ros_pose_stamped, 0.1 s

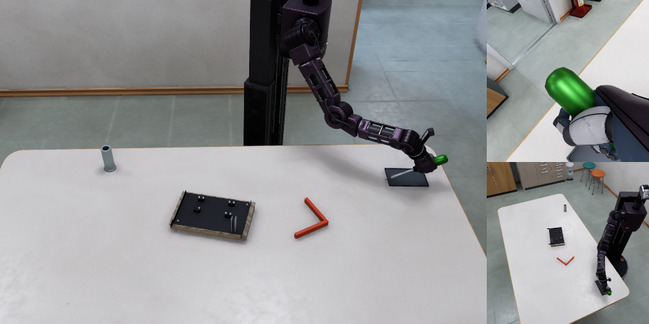R 634 -192 67, 13 80 -58, 70 -49 -52, 0, tips 29 54 86, 17 31 57, 5 30 57, -8 27 54, -18 26 51. Base. Camera 568 -1790 1328, -30 69 -66, 91 41 1
pose: {position: {x: 0.6337, y: -0.1920, z: 0.0671}, orientation: {x: -0.832, y: -0.311, z: -0.228, w: 0.398}}
gripper: {position: 0.0000}
thumb: {thumb_x: 0.0295, thumb_y: 0.0538, thumb_z: 0.0862}
index: {index_x: 0.0169, index_y: 0.0310, index_z: 0.0574}
middle: {middle_x: 0.0048, middle_y: 0.0297, middle_z: 0.0572}
ring: {ring_x: -0.0078, ring_y: 0.0266, ring_z: 0.0540}
little: {little_x: -0.0183, little_y: 0.0257, little_z: 0.0514}
base: {forward: 0.0000, left: 0.0000, turn_left: 0.000}

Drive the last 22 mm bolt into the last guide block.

pose: {position: {x: 0.6336, y: -0.1922, z: 0.0678}, orientation: {x: -0.833, y: -0.311, z: -0.226, w: 0.396}}
thumb: {thumb_x: 0.0287, thumb_y: 0.0552, thumb_z: 0.0846}
index: {index_x: 0.0175, index_y: 0.0389, index_z: 0.0463}
middle: {middle_x: 0.0048, middle_y: 0.0397, middle_z: 0.0501}
ring: {ring_x: -0.0089, ring_y: 0.0364, ring_z: 0.0466}
little: {little_x: -0.0180, little_y: 0.0336, little_z: 0.0394}
base: {forward: 0.0000, left: 0.0002, turn_left: 0.000}
